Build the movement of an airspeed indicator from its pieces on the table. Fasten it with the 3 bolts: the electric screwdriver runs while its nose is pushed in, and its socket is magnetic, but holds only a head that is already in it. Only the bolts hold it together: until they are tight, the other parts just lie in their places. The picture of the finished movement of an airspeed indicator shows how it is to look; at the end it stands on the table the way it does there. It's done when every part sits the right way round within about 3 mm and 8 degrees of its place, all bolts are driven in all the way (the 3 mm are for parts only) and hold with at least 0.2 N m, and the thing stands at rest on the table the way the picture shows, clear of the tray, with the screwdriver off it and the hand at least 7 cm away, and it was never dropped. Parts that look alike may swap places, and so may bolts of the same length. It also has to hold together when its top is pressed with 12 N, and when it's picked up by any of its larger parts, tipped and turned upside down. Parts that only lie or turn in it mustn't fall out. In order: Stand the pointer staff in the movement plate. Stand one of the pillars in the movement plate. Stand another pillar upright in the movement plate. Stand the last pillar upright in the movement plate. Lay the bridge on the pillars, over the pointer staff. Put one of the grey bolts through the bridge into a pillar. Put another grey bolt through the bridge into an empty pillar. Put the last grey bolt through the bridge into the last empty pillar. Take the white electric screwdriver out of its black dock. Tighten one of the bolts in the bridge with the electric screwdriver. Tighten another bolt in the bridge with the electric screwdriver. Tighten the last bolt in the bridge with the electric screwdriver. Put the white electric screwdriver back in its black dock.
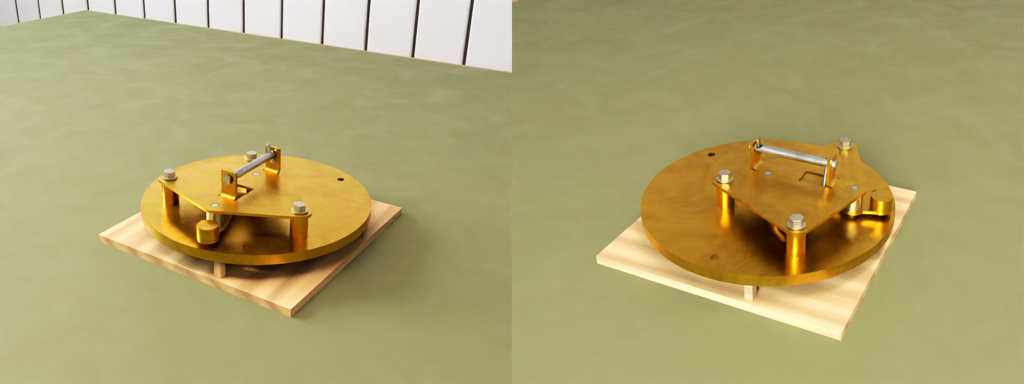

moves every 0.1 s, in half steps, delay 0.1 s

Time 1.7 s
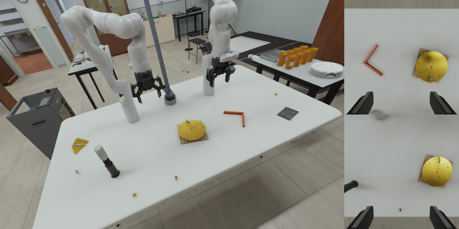C538 R460603410501600500593499537085e393516451 L548610439500600499407500463085e566515515

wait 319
L503500501500498500460
L509498504500494500460
L518498508497490499460
L530500512496482498460
L542500517494474497472
L553500522494468497500
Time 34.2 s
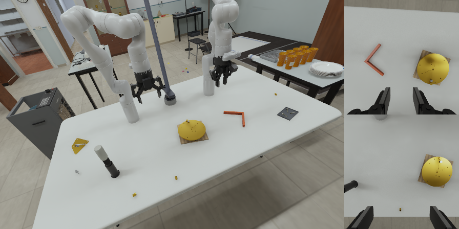C538 R460603410501600500593499537085e393516451 L552610441501600498410500456031e565514518

L557500527494464497500
L560506527494464497500
L560510527494464494500
L558512528494464494500
L560514527494462494500
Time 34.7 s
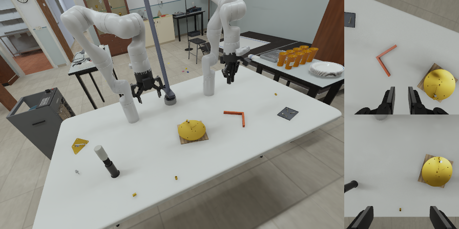C538 R460603410501600500593499537085e393516451 L567611447506600493428499431022e562512529

L560514527496462493500
L560514527496464493500
L560514527495464491500
L561514529495464491500
L560516527498464492500
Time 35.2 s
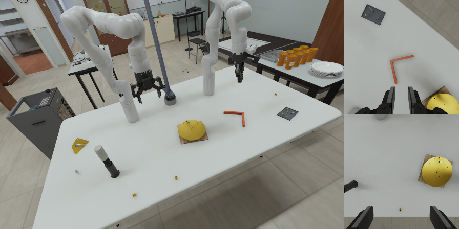C538 R460603410501600500593499537085e393516451 L582615455514599492455499411022e559512534

L560516527498464492500
L557520527498464492500
L556520525498464492500
L556522525499462491500
L557522527499462491500
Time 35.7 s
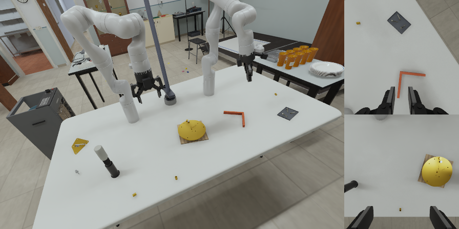C538 R460603410501600500593499537085e393516451 L598620462522597496486499401022e559512535

L557524527499464491500
L558526528502464492500
L560526527502464492500
L562526526501464490500
L561530525502464492500
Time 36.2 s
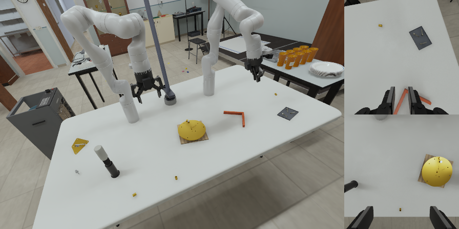C538 R460603410501600500593499537085e393516451 L613626469529596506520500402022e564512529

L559534526502464492500
L559532526502464492500
L557534529504464491500
L557534529505464493500
L554538529505464493500
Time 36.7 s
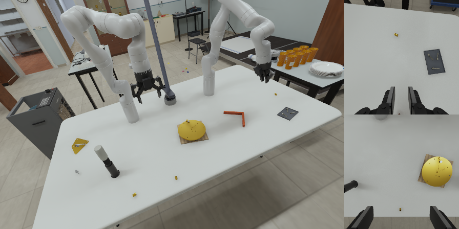C538 R460603410501600500593499537085e393516451 L628634477532593518551499414022e572515519

L557538527505464493500
L558540528505464493500
L560538532506464494500
L559538533506464494500
L559540533506464494500
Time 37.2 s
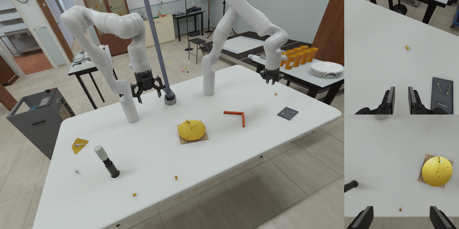C538 R460603410501600500593499537085e393516451 L643645485528590533576500435022e583522506

L558544531507462496500
L556546528507464496500
L555548526507464496500
L557546529509464495500
L557550529508464498500
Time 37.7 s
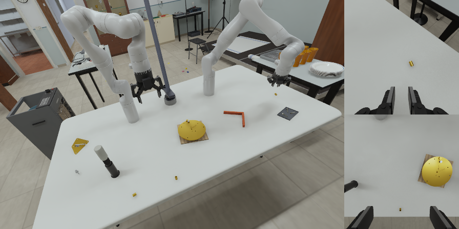C538 R460603410501600500593499537085e393515451 L658656493518587546593500464022e598534493

L553554527508466498500
L546556524506468499500
L537554515506476499500
L529546513503482498500
L515534503502490499500
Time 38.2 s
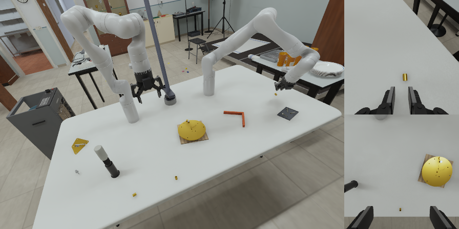C538 R460603410501600500593499537085e393515451 L671669499504583555600500493022e615552485

L508518502
hold
hold
hold
hold
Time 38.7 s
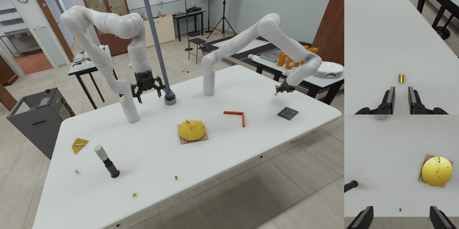C538 R460603410501600500593499537085e393516451 L673674500502583556600499498022e619557484

hold
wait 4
R497500499500500500460
R492504498500504500460
R479508496500510500460
R456514489500518500500
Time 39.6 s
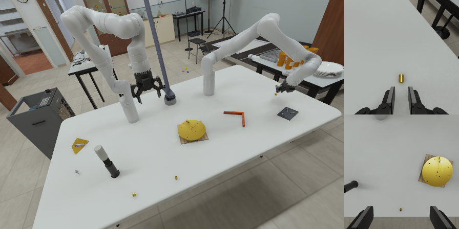C538 R459603410501600500593499536085e392515451 L673674500502583556600499497022e619557484

R435518480500524500460
R415524473500530500481
R406528470500536500500
R398530469500538500500
R399528471500538500500
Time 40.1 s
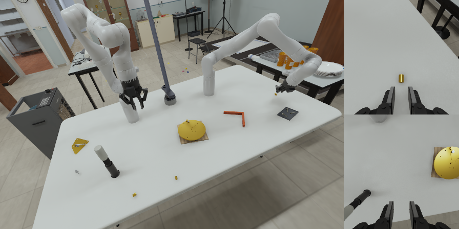C538 R442609405500600500599500513026e389513461 L673674500502583556600499497022e619557484

R400524468499538498500
R400522464500538500500
R400524464500538500500
R402530467500538500500
R401532470500538500500
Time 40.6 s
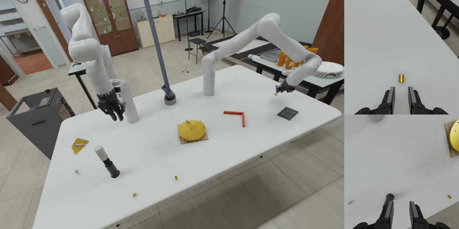C538 R416615395501600500598499479026e386513465 L673674500502583556600499497022e619557484

R401532470498538501500
R399532471498536501500
R402534472498536501500
R405538472500536500500
R408542473501536502500e453518467
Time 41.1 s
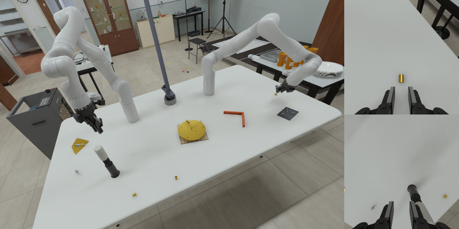C538 R390624387501600500585499447026e379515460 L673674500502583556600499497022e619557484

R405548472499536503500
R408554470498534501500
R409560472498534501500
R416564475500532500500
R420570475498530501500
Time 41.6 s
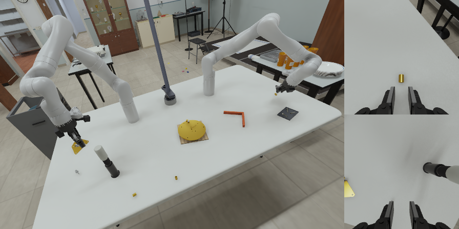C538 R366637380501600500564499423026e366522450 L673674500502583556600499497022e619557484

R420576475498528501500
R427578478498526501500
R434576483499524503500
R452568486499518503500
R469558490500512500500
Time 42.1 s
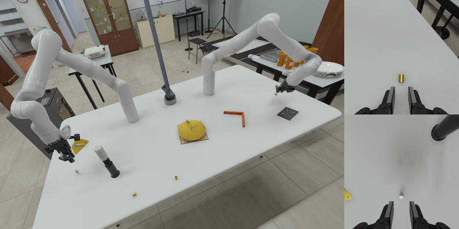C538 R346657374501600500542500409026e354532438 L673674500502583556600499497022e619557484

R484540493498508501500
R493526495498504501500
R501510497
R500504500
hold
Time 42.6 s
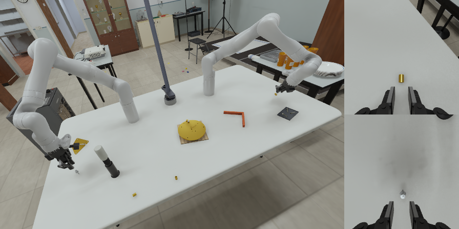C538 R341667372501600500536500407026e349537433 L673674500502583556600499497022e619557484

hold
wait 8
R500500500500502500500
R500500500500506500500
R499498498500510500500
R499498498500518500500
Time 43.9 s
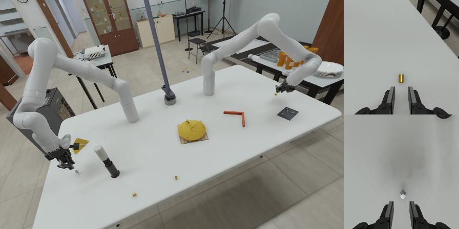C538 R341667372500600499535499406026e350537433 L673674500502583556600499497022e619557484

R497500499500526500500
R499502498500532500500
R499500498500536500500
R502500499500538500500
R500500500500540500500
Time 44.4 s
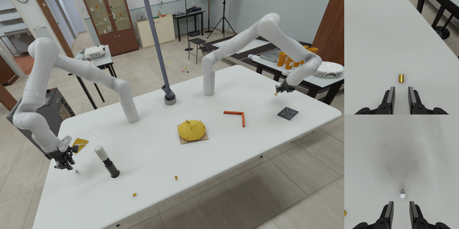C538 R341667372500600499512499401026e352536431 L673674500502583556600499497022e619557484

R502500499500538500500
R499500498500538500500
R500500500500538500500
R500500500500538500500
R503500501500538500500
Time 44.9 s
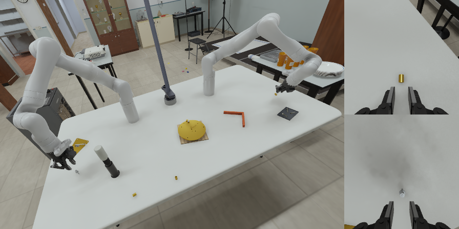C538 R340667372500600500476500403026e356535429 L673674500502583556600499497022e619557484

R501500502500538500500
R501500502500538500500
R502500499500538500500
R498500501501538502500
R500500500500536500500
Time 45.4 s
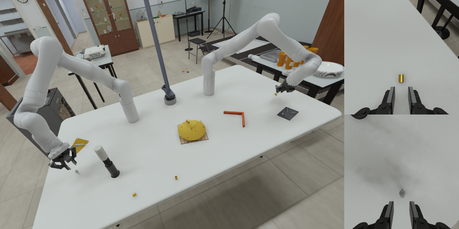C538 R341667372500600500444500417026e359535428 L673674500502583556600499497022e619557484

R498498501500538500500
R498500501500538500500
R502498496500536500500
R498500501500538500500
R500500500500538500500
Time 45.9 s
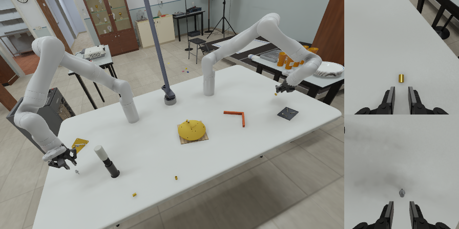C538 R341666372500600500420500441026e363534426 L673674500502583556600499497022e619557484

R500500500500538500500
R500500500500538500500
R500500500500538500500
R502500499500538500500
R502500499500538500500
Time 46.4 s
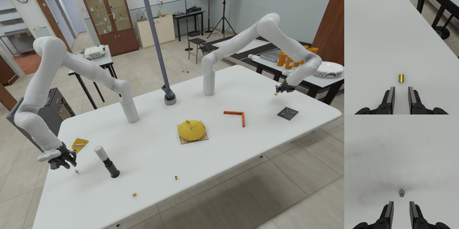C538 R340667372500600500404500472026e366534424 L673674500502583556600499497022e619557484

R501500497501538502500
R497500499501538502500
R499500498500538500500
R498500501500538500500
R502500499500536500500
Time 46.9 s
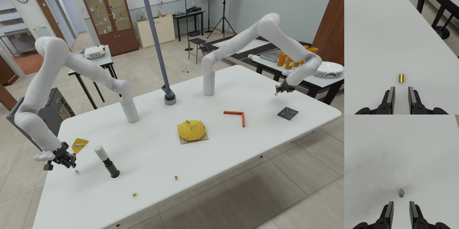C538 R340666372499600500400499507026e370534422 L673674500502583556600499497022e619557484

R502500499500538500500
R498502501500538500500
R500502500500538500500
R500500500500538500500
R500498500500538500500
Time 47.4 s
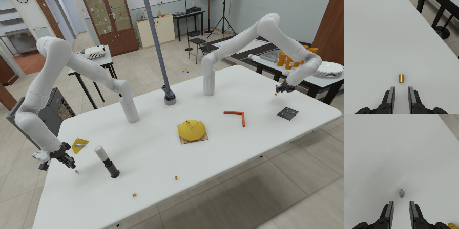C538 R340667371500600500408500540026e373534420 L673674500502583556600499497022e619557484

R502498499500538500500
R500500500500536500500
R500500500500532500500
R500502500500528500500
R500502500501520502500
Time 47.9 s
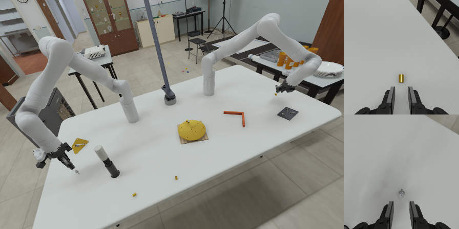C538 R341666372500600500427500568026e377535418 L673674500502583556600499497022e619557484

R500502500501512502500
R502500499500504500500
hold
hold
hold
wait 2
